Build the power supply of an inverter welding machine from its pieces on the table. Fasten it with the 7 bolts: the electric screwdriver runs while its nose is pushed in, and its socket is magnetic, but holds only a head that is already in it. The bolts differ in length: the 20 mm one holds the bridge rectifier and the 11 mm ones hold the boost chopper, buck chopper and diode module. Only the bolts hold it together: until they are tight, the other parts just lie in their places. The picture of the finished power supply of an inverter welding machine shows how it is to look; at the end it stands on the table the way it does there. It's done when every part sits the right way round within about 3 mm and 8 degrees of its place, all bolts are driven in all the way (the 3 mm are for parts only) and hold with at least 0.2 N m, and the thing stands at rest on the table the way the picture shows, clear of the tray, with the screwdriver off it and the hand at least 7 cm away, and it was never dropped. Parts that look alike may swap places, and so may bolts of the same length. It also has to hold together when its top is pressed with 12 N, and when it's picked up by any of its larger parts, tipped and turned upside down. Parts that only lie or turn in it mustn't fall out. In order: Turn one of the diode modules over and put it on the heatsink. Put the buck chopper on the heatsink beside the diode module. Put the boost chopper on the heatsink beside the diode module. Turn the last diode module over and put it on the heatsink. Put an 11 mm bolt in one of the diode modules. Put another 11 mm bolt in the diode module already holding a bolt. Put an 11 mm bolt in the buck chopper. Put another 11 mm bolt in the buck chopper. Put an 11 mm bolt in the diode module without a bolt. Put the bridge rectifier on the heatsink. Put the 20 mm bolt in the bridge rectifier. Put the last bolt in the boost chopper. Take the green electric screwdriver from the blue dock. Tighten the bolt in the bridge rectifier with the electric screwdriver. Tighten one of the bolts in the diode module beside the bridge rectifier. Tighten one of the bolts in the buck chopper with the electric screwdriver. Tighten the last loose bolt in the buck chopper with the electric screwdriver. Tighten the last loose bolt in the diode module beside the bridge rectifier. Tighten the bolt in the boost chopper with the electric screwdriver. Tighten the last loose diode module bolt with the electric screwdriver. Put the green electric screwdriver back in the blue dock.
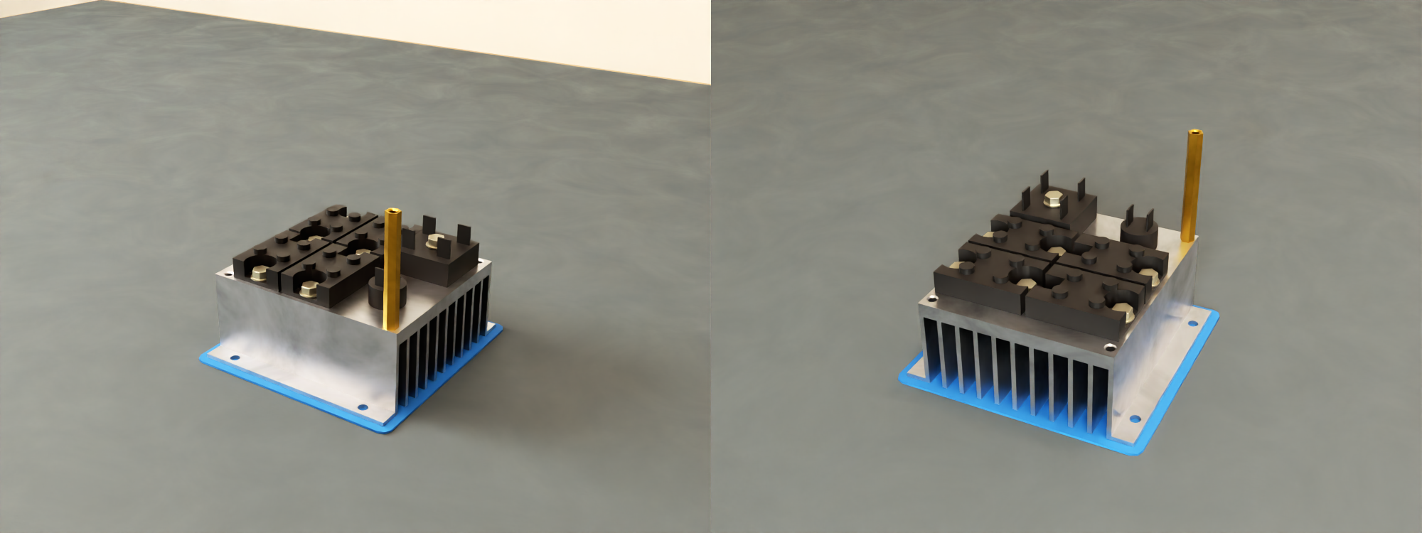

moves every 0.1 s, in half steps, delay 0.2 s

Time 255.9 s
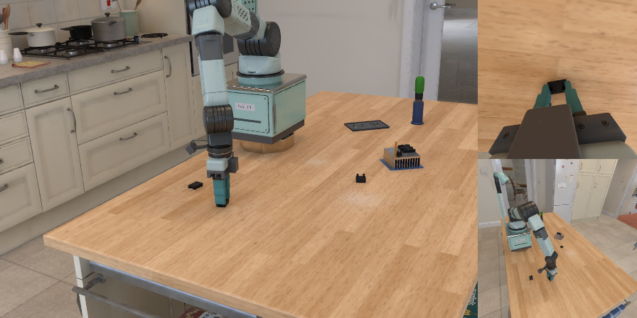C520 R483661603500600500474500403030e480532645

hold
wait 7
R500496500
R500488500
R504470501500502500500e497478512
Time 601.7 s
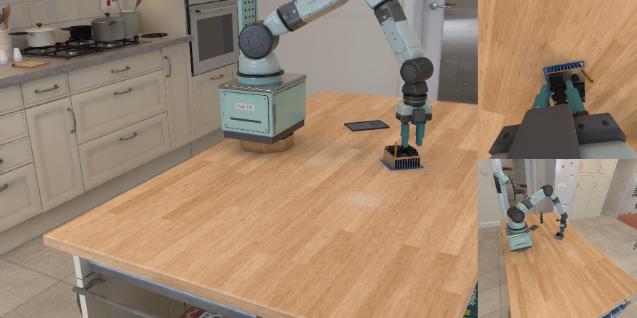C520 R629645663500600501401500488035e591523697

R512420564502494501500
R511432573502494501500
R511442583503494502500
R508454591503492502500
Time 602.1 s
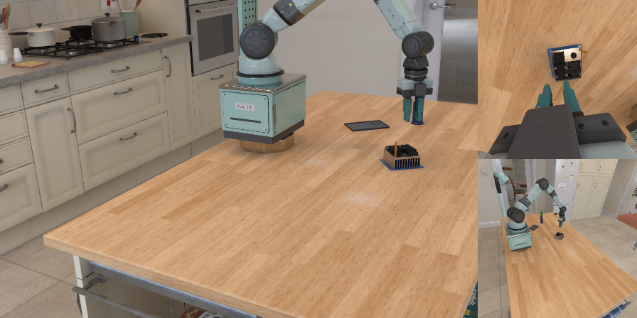C520 R631625675500600503401500484014e584508710

R507460597503492499500
R505468603503494499500
R503474606503494502500
R500484602503494502500
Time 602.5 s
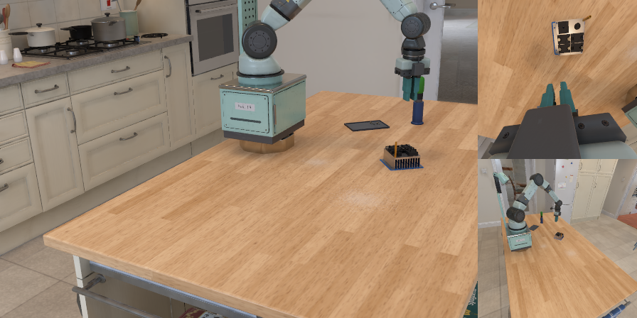C520 R633616691499600504402500479014e580503718

R498488605504492501500
R495494606503492499500
R493500602502494501500
R489506604503494502500
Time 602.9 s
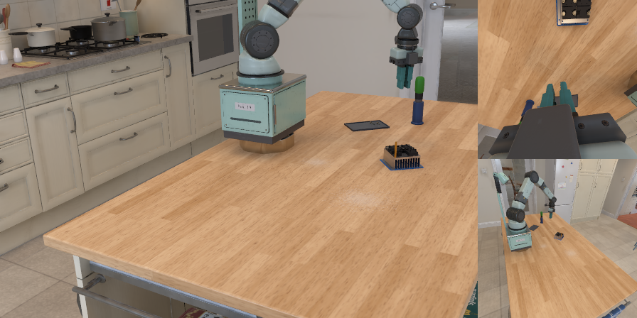C520 R633612717498600507404500473014e575499731

R486512599504494501500
R485518604504492501500
R486524599502492501500
R482534597502492501500
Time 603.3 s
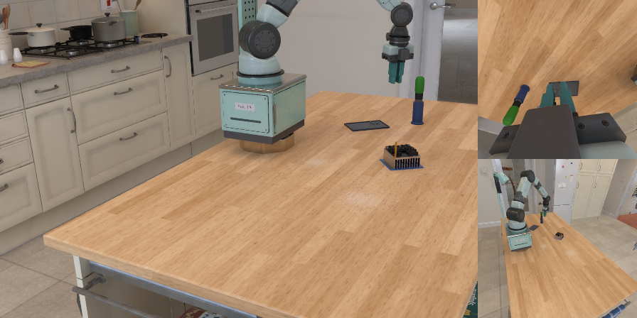C520 R631613739497600509405500469014e573500740

R480542590504494501500
R478552589504494501500
R481558581502494501500
R484568576502492501500
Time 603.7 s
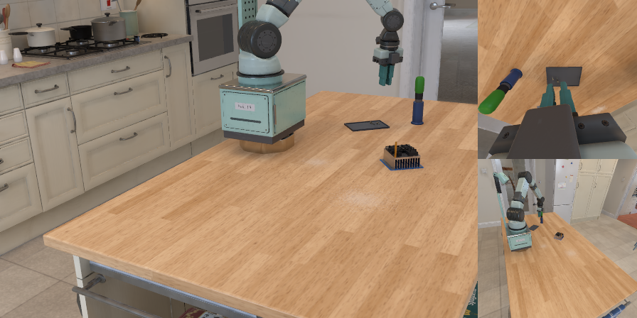C520 R628621759496599510407500464014e575504749

R485578568503494499500
R489582551503496499500
R490580536502496501500
R490574525502496501500
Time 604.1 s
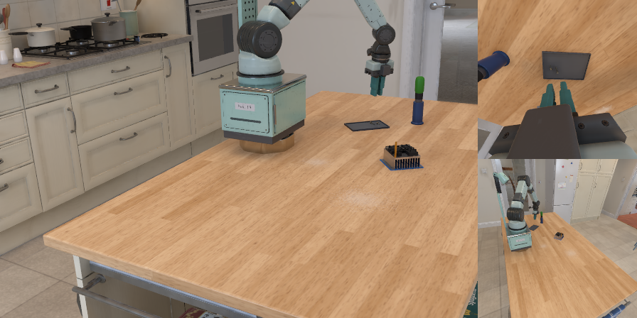C520 R624636775495599511409500459014e580515757

R494560515
R498542506503498499500
R499528502
R500514500
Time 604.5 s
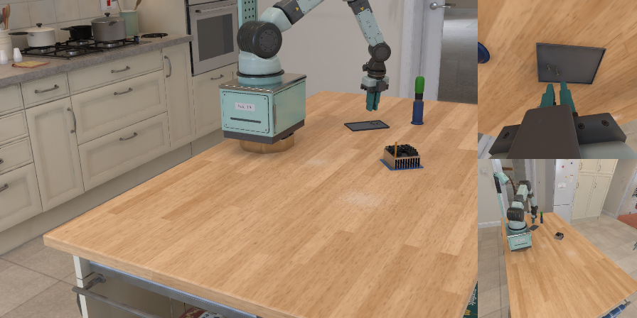C520 R623651780494599512410499457014e586524760

R500504500
hold
hold
hold
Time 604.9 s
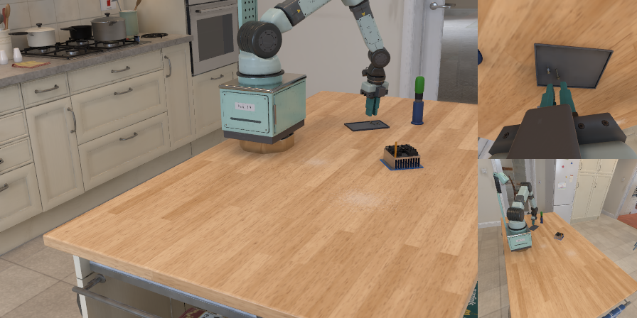C520 R623654780494599513410500457014e587525760

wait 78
R499504502
R498510503500498500500
R494516505500494500500
R489520509500492500500
R490522508
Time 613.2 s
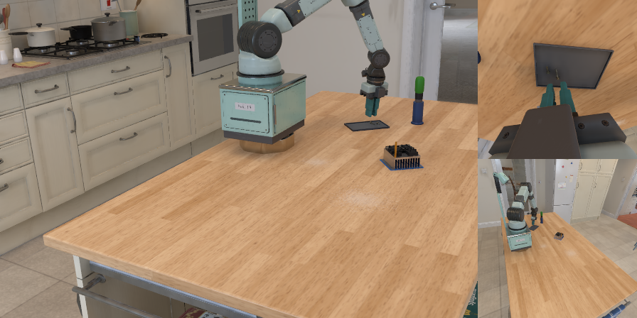C520 R623655780494599513410500456014e587526760

R495522504500498500500
R498520499
R498514499
R500506500
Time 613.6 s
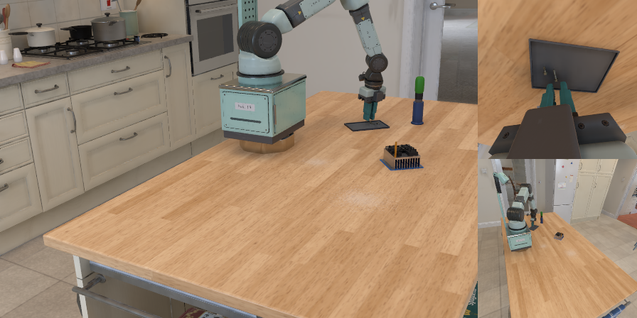C520 R621660781493599512412500453014e589530761

R500504500
hold
hold
hold
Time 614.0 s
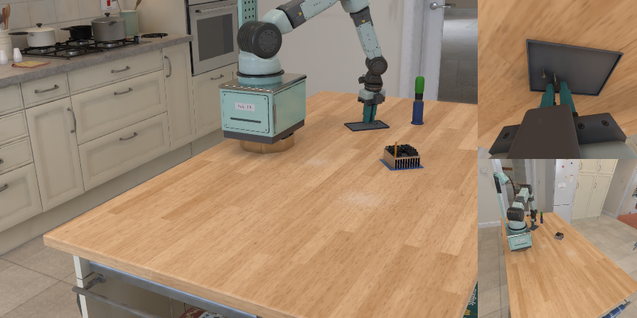C520 R621661781493599512412500453014e589531761

hold
hold
R500500500500500500486
hold
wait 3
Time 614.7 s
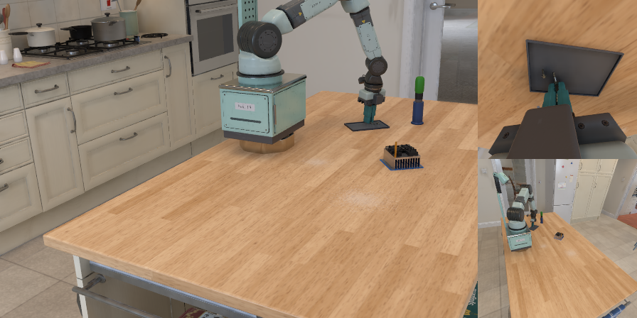C520 R621661781493599512412500453006e589531761

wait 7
R500498500
R500490500
R501480498
R502460494505504503500
R505442486513510506500
R511432466520514509500
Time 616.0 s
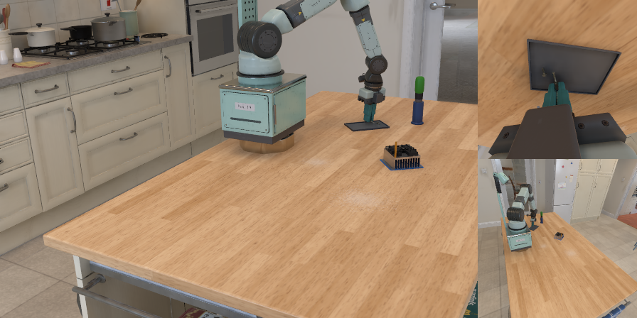C520 R621659781493599512412500453006e588529761

R514434447525516512500
R520440429527518514500e513466388
R520450421528518512500
R521458415529518510500
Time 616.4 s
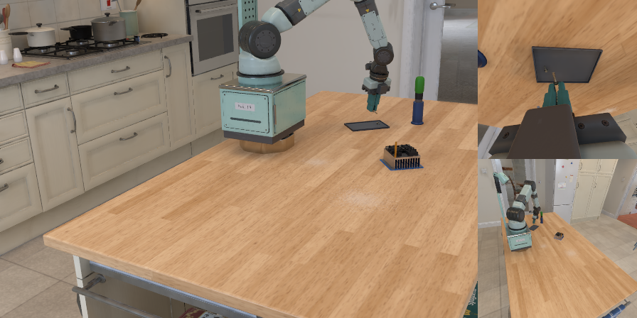C520 R623644772489595529407500463006e590518739

R523466414528518509500
R523472409528518509500
R522476408527518506500
R518480406528518505500
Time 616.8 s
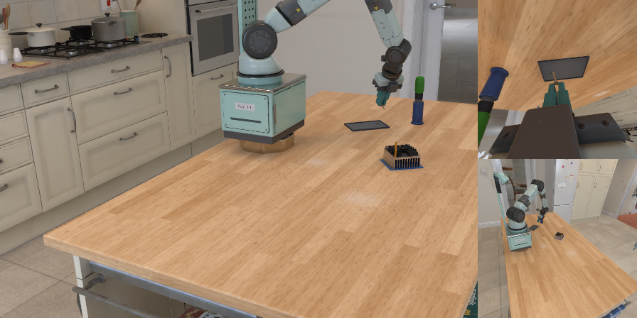C520 R627637757488587547403500474006e591517721

R515482406528518505500
R512488404528518505500
R512490404527516504500
R510494400528518502500
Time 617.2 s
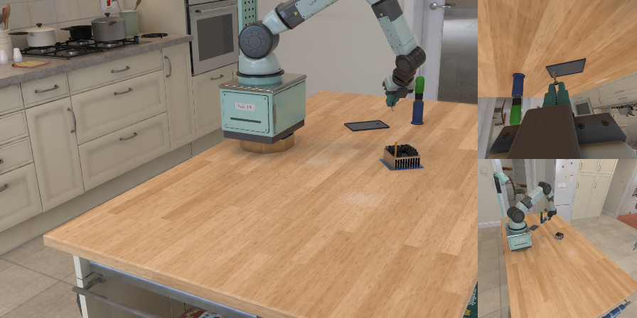C520 R631631734493574567401500489006e589521694

R509496402526518501500
R507496401526518501500
R506498402527516499500
R503500400528518498500
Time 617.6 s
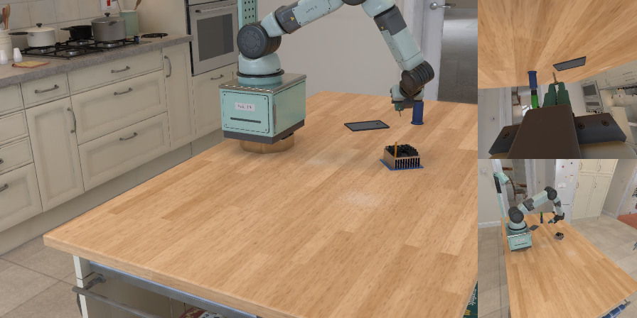C520 R632630715500561579400500501006e586528680

R500502398528518498500
R497504398529518496500
R494506402529518496500
R491510407531520494500
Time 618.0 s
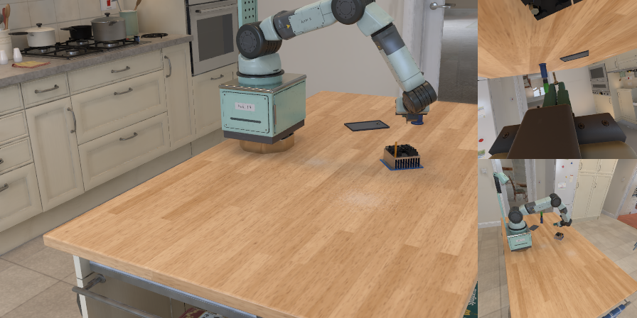C520 R633630694512543589401500513006e581540664

R491514414529520493500
R490518423527520492500
R491520436526518491500
R491524453523516491500
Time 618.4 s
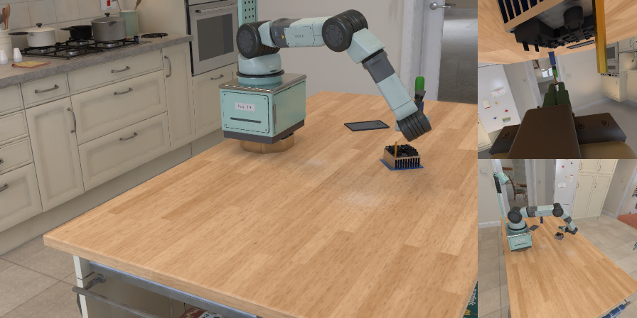C520 R631632673526522594404500527006e572558651

R495526468519512494500
R497520483512508496500
R501512496507504497500
R500506500
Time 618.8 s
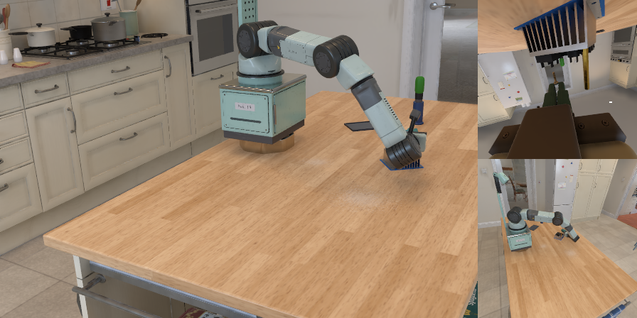C520 R629637662538503592408500538006e565576645

hold
R500500500
hold
hold
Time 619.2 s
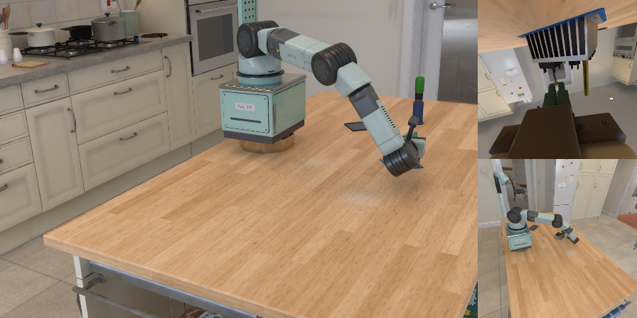C520 R629638662539502592408500539006e565577645

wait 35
R500504500
R500510500
R500514500
R498514499
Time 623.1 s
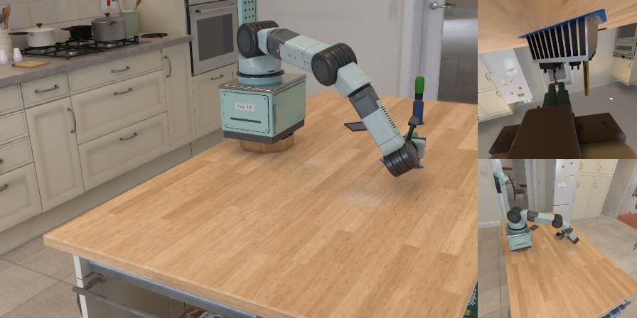C520 R629639662539502592408500539006e565578645

R500512500
R500508500
R500506500
hold
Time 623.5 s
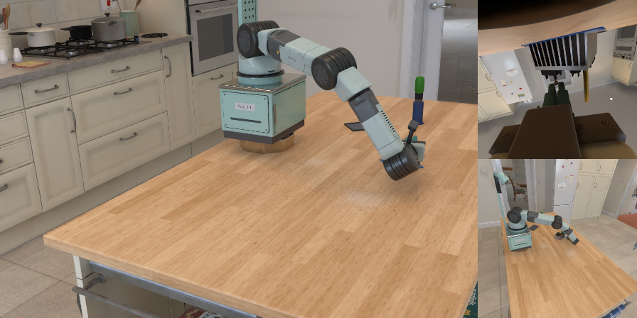C520 R629641662539502592408500539006e565581646

hold
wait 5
R500502500
R500504500
R500506500
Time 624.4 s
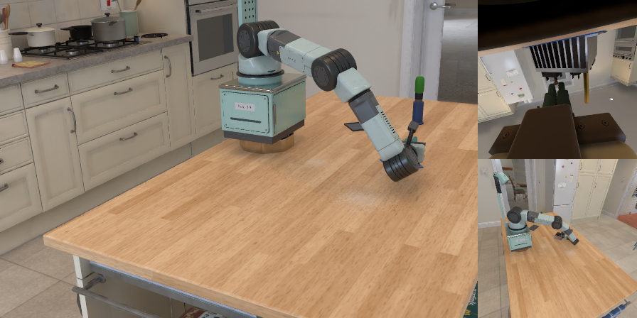C520 R629642662539502592408500539006e565582646

R500506500
R500508500
R500508500
hold
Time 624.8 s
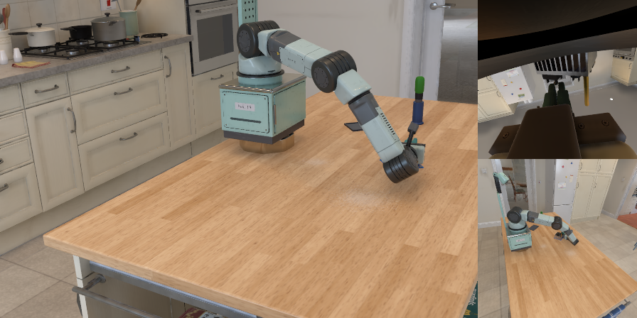C520 R629644662539502592408500539006e565583646

R500502500
R500502500
hold
hold
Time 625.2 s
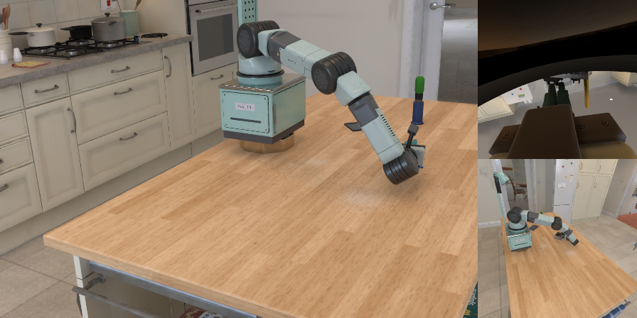C520 R629644662539502592408500539006e565584646

hold
hold
R500500500500500500515
R500500500500500500504
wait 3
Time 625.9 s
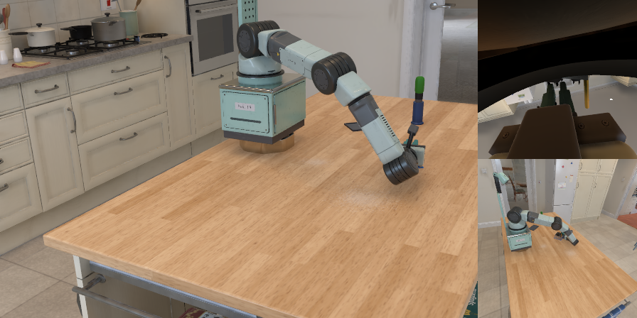C520 R629644662539502592408500539011e565584646

hold
hold
hold
hold
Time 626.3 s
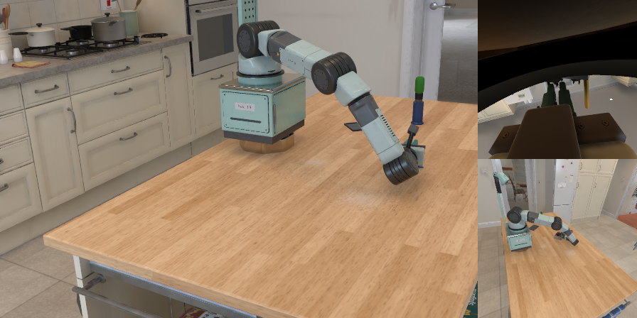C520 R629644662539502592408500539010e565584646

hold
hold
hold
hold
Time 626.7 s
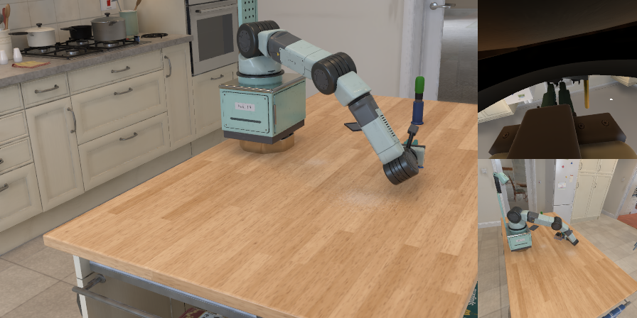C520 R629644662539502592408500539010e565584646

hold
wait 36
R499492502497500501500
R501482506493498503500
R505472518487492505500
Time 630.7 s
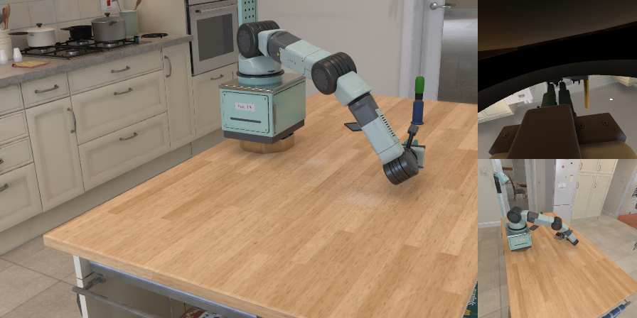C520 R629644662539502592408500539010e565583646

R510468536478486507504
R513468555472482510500
R512476571469482510500e548396543
R514482582467482509500
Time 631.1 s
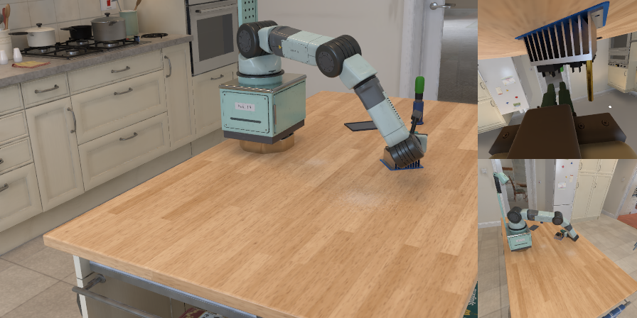C520 R631638669531517593405500531014e570567648

R513486587467482509500
R514490592467480506500
R512494596468480505500
R510494599468482505500
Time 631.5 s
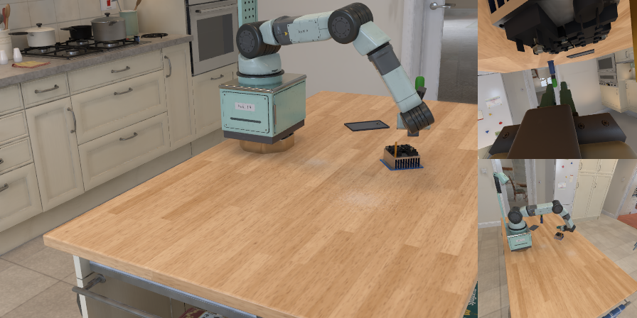C520 R634635687517541590402500518014e581547661

R507494599466482503500
R506496601467482502500
R502498600468482500500
R499500604468482500500
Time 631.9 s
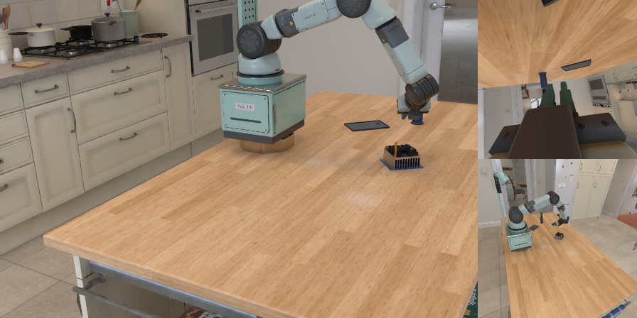C520 R636634709504562578400500505014e588532679

R498502603467482499500
R493506602468482497500
R488508603468482497500
R486512599469482496500
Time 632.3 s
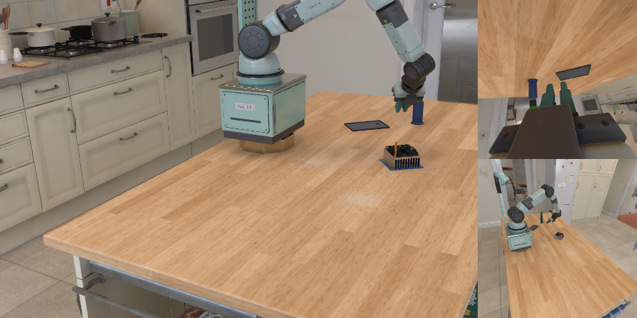C520 R636634731495579562400500491014e591522700

R488514599467482495500
R489518594468482493500
R486520595468482493500
R482524590468482490500
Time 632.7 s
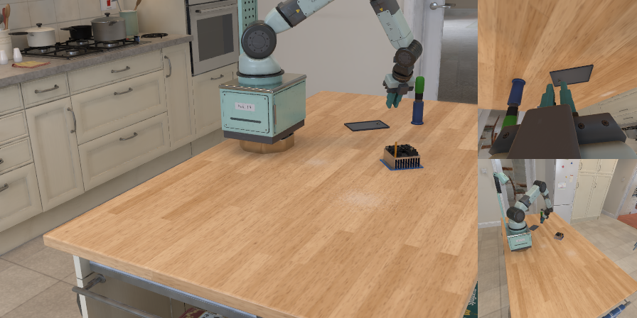C520 R633637749491590543402500480014e592518718

R482528582467482487500
R485536572469484489500
R484540566471484490500
R489542548475486490500
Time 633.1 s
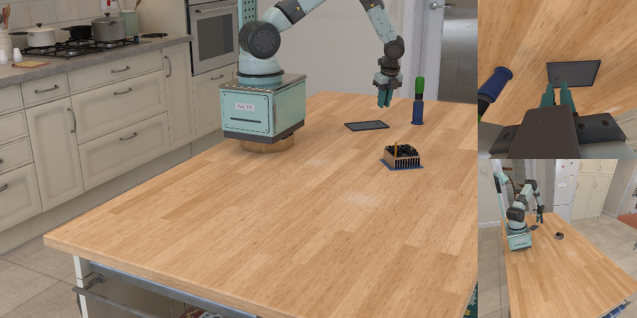C520 R630644770494598517406500465014e587519750

R494542534480488491500
R498534518486492493500
R499524509492494494500
hold
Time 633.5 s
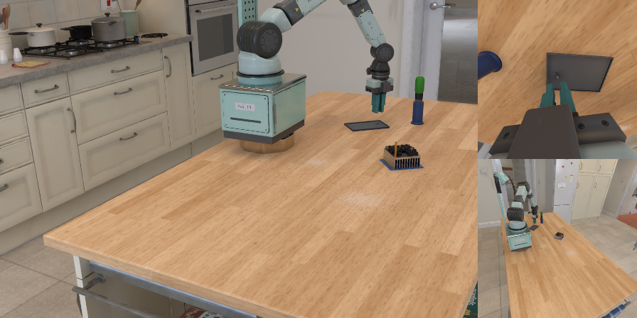C520 R628652778499600502409500458014e584525764

hold
R498500499
hold
hold
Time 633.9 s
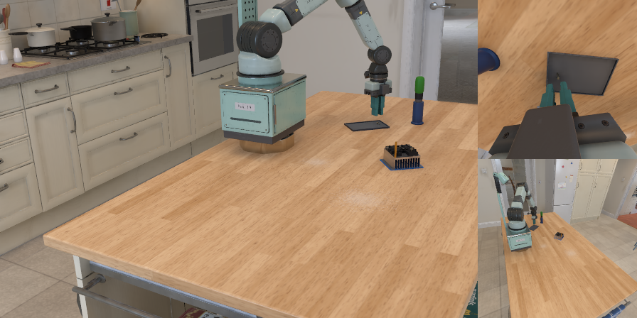C520 R628654778500600500410500456014e583528768

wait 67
R500502500
R499508502
R495516504
R494524505500498500500
R494528505
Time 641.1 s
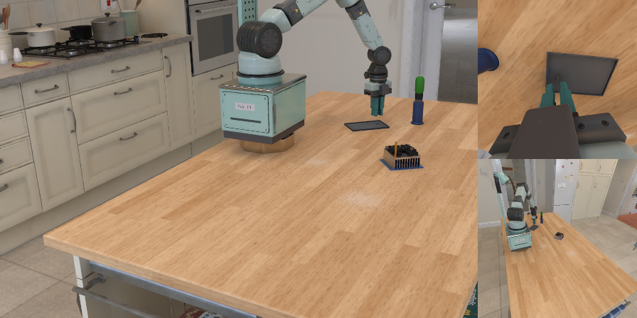C520 R628655778500600500410500456014e583529769

R496526502
R497522501
R500516500
R502510501
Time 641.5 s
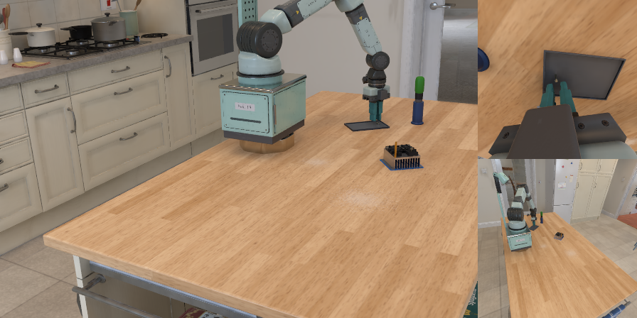C520 R627660779500600500410500455014e585533770

R500506500
hold
hold
hold
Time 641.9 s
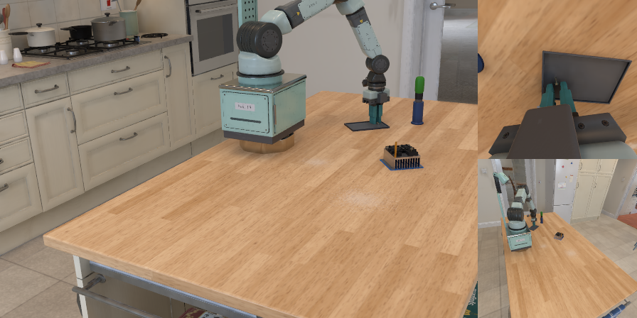C520 R627662779500600500410500455014e585534770

hold
hold
hold
R500500500500500500486
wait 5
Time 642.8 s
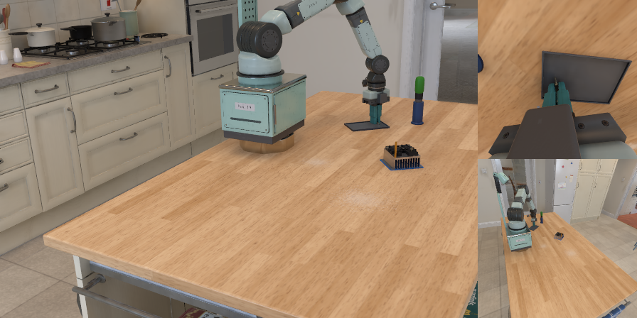C520 R627662779500600500410500455007e585534770

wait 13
R500494500
R501486498502498501500
R502470494505490503500
R501454488508480506500
R502448482510472507500
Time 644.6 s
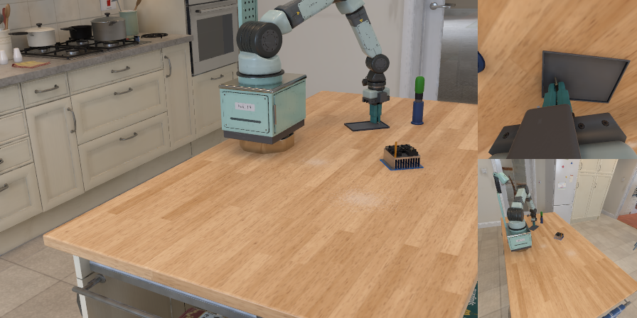C520 R627661779500600500411500455006e585533769

R504452473512468508500
R506460466512466511500
R507466458513466513500
R506472456511466512500
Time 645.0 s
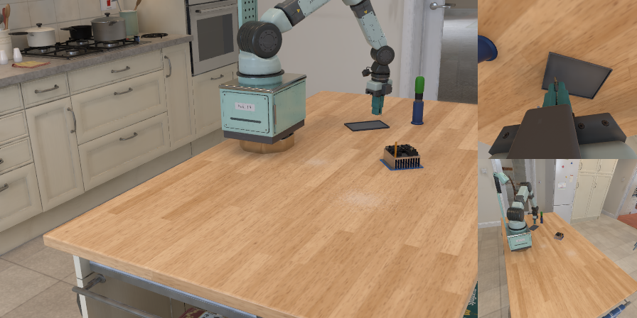C520 R627650774494600508423500437006e588523755

R506476456511466512500
R503478456510466514500
R504480452509466516500
R503482449507466515500
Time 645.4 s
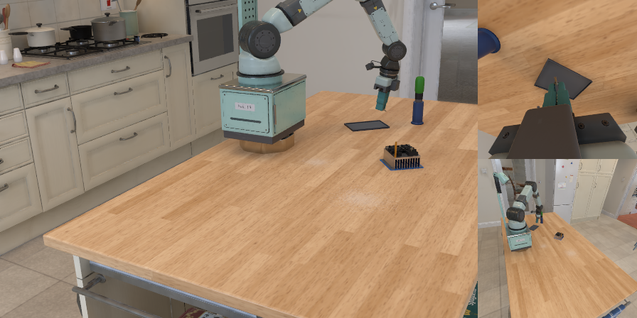C520 R629645766484598513439500421006e591522744

R502484443507466515500
R501486445506468516500
R501486445504468515500
R501486442504466515500
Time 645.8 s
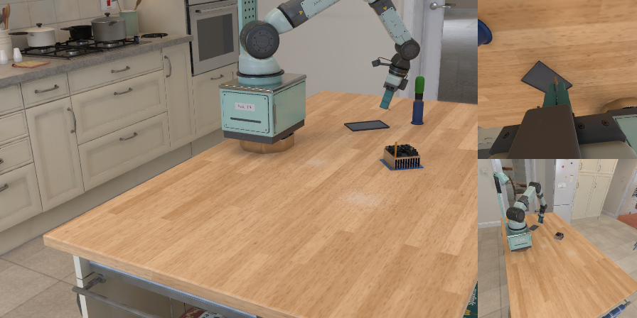C520 R629640754468594513463500407006e595525733

R499488441503466517500
R501490442500466517500
R501490442499466516500
R501492442499466516500
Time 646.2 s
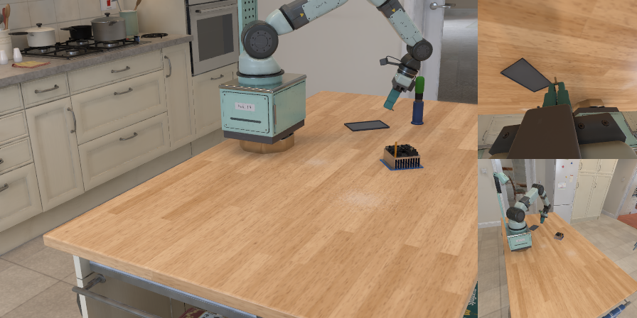C520 R629637741455589506488500401006e598529727

R499494441499466516500
R496494442499466516500
R496494439497466515500
R494496438494466515500
